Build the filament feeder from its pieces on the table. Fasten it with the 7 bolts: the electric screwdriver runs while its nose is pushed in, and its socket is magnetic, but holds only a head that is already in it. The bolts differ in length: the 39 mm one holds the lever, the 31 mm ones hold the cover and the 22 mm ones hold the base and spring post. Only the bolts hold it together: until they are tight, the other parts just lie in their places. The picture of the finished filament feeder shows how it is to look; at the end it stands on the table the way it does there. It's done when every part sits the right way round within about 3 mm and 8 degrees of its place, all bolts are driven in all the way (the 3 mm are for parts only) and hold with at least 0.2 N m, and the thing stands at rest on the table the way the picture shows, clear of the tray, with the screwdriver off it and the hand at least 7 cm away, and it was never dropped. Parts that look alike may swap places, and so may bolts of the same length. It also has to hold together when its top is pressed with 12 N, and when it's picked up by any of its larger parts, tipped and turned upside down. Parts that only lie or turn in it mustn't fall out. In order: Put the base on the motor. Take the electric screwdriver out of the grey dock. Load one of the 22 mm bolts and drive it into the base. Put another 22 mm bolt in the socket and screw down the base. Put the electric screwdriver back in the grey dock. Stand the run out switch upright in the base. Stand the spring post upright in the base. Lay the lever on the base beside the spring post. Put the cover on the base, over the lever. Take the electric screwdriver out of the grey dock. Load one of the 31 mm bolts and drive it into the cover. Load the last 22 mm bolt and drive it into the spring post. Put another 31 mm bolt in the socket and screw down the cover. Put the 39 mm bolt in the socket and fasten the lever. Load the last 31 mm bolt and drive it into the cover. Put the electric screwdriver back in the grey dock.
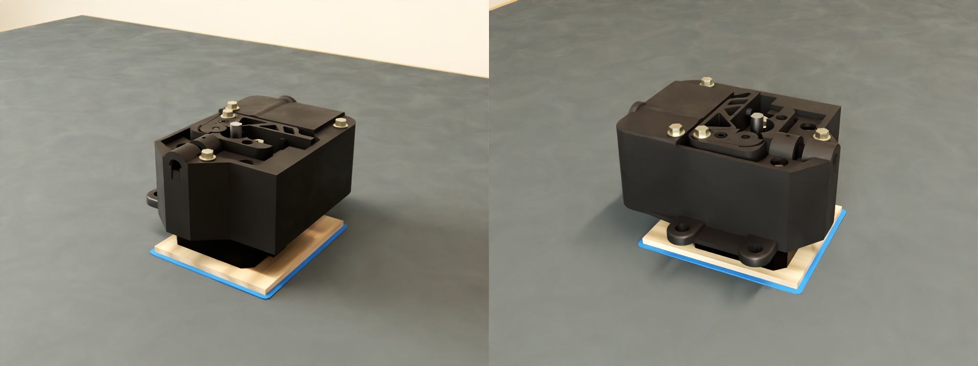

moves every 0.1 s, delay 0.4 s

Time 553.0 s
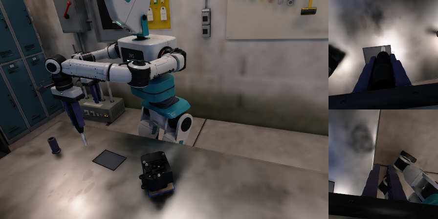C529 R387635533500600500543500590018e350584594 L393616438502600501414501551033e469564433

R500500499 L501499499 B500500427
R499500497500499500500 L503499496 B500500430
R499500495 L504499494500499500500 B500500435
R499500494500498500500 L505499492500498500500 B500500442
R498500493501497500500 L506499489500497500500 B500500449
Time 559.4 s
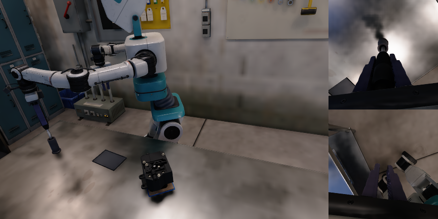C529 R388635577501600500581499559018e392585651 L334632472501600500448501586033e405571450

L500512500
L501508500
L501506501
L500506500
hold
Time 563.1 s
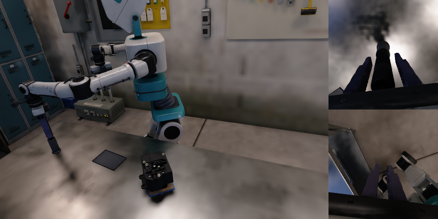C529 R388635577501600500581499559018e392585651 L334649472501600499448501586056e405580450

L501456501
L500459501
L499465500
L499475500
L500485501
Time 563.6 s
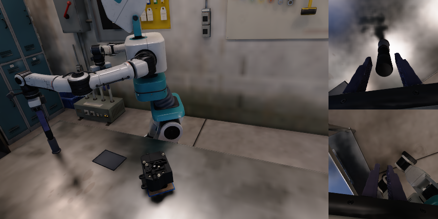C529 R388635577501600500581499559018e392585651 L335635471501600499448501586056e406573449

L500494500
hold
hold
hold
L500500500
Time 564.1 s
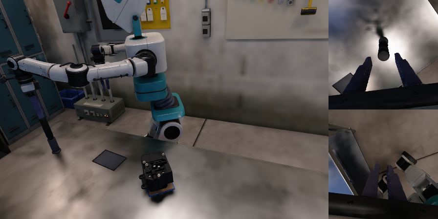C529 R388635577501600500581499559018e392585651 L335618472501600499448501586056e405565451

hold
hold
hold
hold
hold
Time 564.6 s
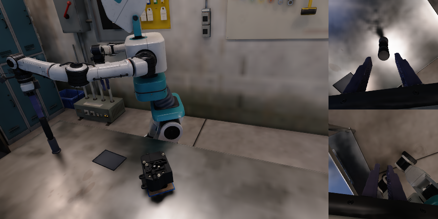C529 R388635577501600500581499559018e392585651 L335618472501600499448501586056e405565452

hold
hold
hold
hold
hold
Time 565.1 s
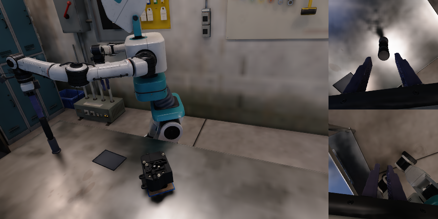C529 R388635577501600500581499559018e392585651 L335618472501600499448501586056e405565452

done
